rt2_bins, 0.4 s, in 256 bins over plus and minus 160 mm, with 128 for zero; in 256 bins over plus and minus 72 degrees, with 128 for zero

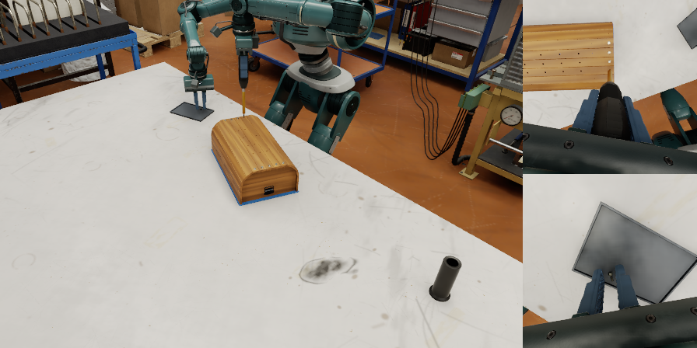R 379 -214 785, 0 0 -100, 86 -50 0, 17. L 411 90 1039, 0 0 -100, -60 -80 0, 31. Base. Camera 1225 1058 1586, -54 -59 -60, -74 67 1

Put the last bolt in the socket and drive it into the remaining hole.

0 128 128 128 128 128 128 216 128 127 125 128 128 128 255 128 128 128
